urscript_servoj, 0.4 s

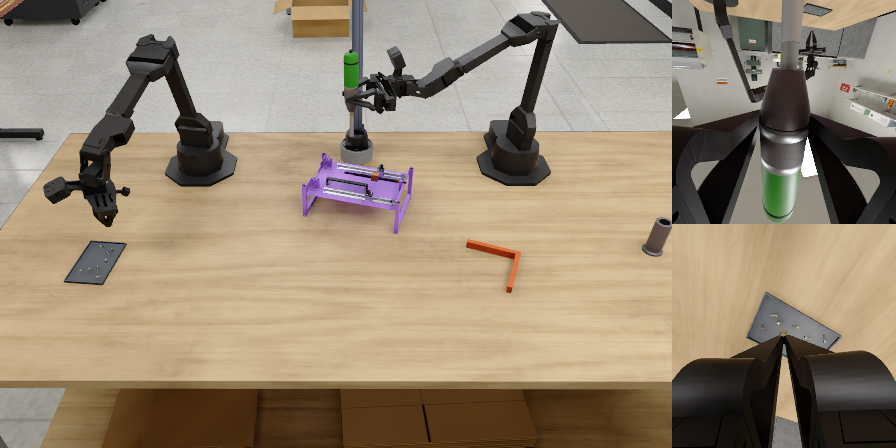R joints -14 16 92 -10 73 52, 463 -604 109, -5 -15 -99, 89 44 -11, 2. L joints 76 -3 121 0 -29 0, 183 -27 297, 24 -97 2, 97 24 0, 36. Camera 1519 -42 956, -78 -1 -63, -1 100 -1
servoj([-0.2433, 0.2777, 1.5989, -0.1677, 1.2792, 0.9060]) # right
rq_move(248) # right
servoj([1.3290, -0.0569, 2.1072, 0.0029, -0.5019, -0.0036]) # left
rq_move(115) # left

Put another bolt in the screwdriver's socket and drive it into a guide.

servoj([0.0067, 0.1313, 1.6497, -0.3581, 1.3751, 0.6442]) # right
rq_move(255) # right
servoj([1.3290, -0.0618, 2.1050, 0.0082, -0.4835, -0.0074]) # left
rq_move(154) # left
